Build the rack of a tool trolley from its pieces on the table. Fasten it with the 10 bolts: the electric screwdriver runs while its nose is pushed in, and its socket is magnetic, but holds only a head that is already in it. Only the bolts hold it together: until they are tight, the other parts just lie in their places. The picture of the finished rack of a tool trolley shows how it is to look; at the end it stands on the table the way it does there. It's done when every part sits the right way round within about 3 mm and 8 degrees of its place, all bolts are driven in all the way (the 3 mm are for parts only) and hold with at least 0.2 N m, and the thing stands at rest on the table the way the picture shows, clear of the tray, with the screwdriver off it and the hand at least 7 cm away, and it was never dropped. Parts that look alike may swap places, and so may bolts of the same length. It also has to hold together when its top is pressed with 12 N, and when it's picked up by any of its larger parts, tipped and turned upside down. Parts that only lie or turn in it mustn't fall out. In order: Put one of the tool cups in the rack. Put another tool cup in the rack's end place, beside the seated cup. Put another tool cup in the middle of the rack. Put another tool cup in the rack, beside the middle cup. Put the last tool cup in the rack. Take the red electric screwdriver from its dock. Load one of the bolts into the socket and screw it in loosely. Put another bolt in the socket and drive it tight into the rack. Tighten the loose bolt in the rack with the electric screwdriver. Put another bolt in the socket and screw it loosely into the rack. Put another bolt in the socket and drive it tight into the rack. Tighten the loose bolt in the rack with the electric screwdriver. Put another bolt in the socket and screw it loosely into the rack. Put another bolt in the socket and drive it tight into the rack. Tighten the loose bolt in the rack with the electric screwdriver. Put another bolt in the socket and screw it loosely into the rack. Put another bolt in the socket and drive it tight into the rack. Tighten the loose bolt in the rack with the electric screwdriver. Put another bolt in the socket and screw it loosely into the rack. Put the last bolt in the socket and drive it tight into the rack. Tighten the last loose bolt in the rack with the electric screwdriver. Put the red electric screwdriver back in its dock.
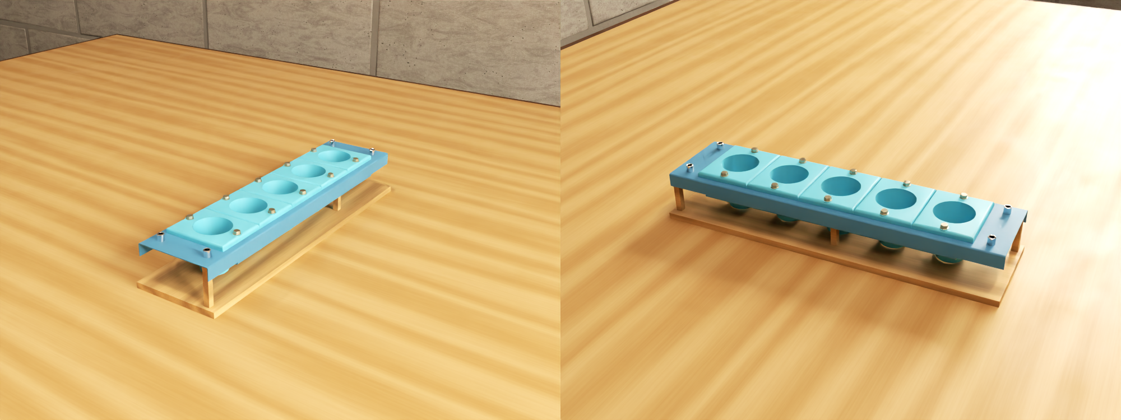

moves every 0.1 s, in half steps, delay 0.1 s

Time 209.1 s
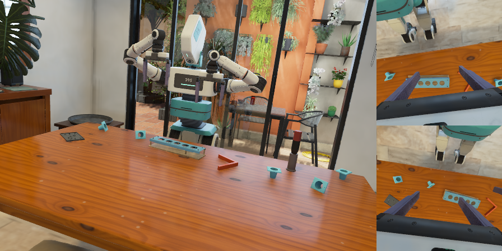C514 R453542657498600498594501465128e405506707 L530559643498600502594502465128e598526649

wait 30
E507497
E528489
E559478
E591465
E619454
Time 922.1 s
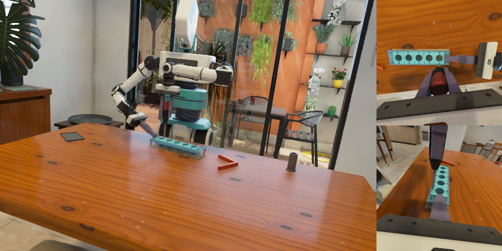C514 R462614629578551464458501409000e384569727 L473581632502600499406502533034e541519602

L498500501
L500502500
L499502498
L499502498
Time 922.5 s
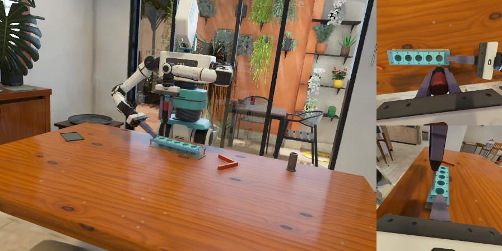C514 R462614629578551464458501409000e384569727 L473582632502600499406502533034e541519602

L501500498
hold
L502498501
hold
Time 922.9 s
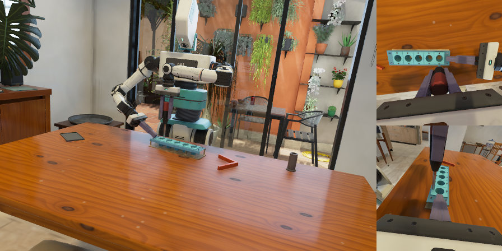C514 R462614629578551464458501409000e384569727 L473582632502600499406502533034e542519602

L501500502
L499500502
L496500501
hold
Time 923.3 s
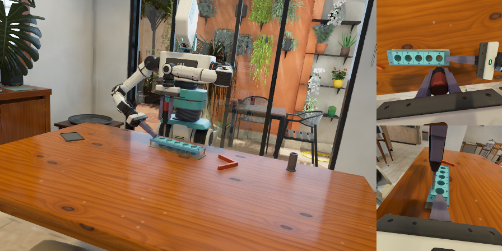C514 R462614629578551464458501409000e384569727 L473582632502600499406502533034e541519602

L499500498
hold
L501500498
hold
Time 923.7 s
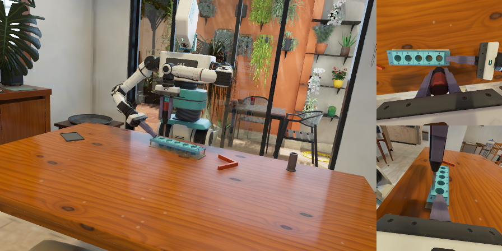C514 R462614629578551464458501409000e384569727 L473582632502600499406502533034e541519602

L502502499
L502502501
L501502502
L499502502
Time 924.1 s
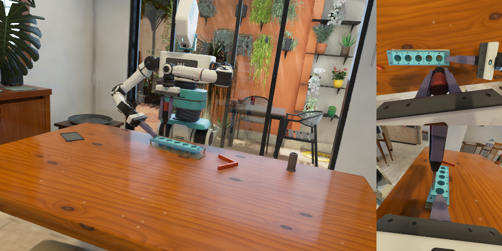C514 R462614629578551464458501409000e384569727 L473582632501600499406502533034e542519602

hold
L498502501
L499504498
L500508500
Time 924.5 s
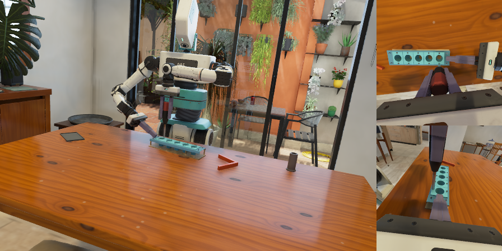C514 R462614629578551464458501409000e384569727 L473582632502600499406503533034e541519602

L500508500
L500508500
L500508500
L500508500
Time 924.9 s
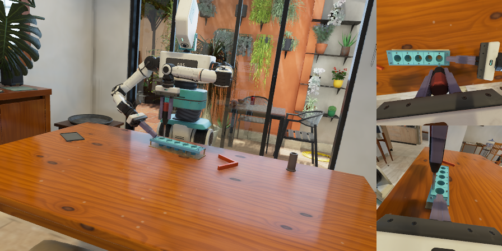C514 R462614629578551464458501409000e384569727 L473583632502600499406502533034e541520602

hold
hold
hold
hold
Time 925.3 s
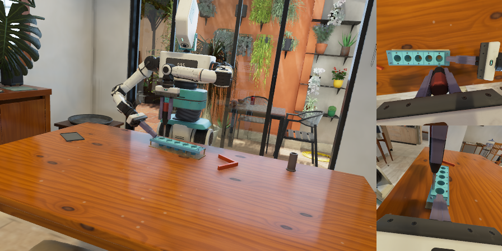C514 R462614629578551464458501409000e384569727 L473583632502600499406502533034e541520602

L500508500
hold
hold
hold
